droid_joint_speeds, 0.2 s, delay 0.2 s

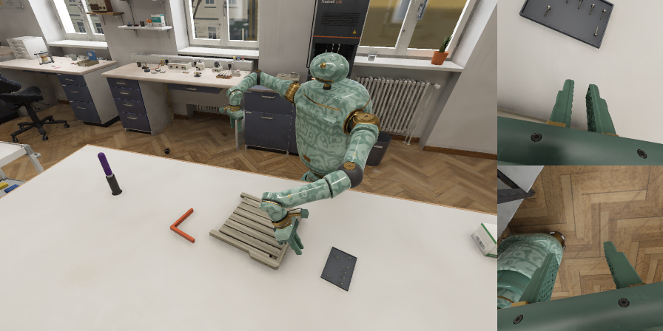R joints 134 80 -125 120 -119 101 -3, 412 -391 151, 0 1 -100, 17 -98 -1, 58. L joints 91 38 -93 56 115 -133 16, 565 448 74, -31 48 -82, 79 61 6, 17. Torso joints 243. Base. Camera 977 821 823, -39 -71 -58, -88 47 0

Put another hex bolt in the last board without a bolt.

[0.00, 0.00, 0.00, 0.00, 0.00, 0.00, 0.00, 0.48, -0.19, 0.07, -0.17, -0.16, -0.35, -0.11, -0.27, 0.85, 0.000, 0.000, 0.000, 0.00]
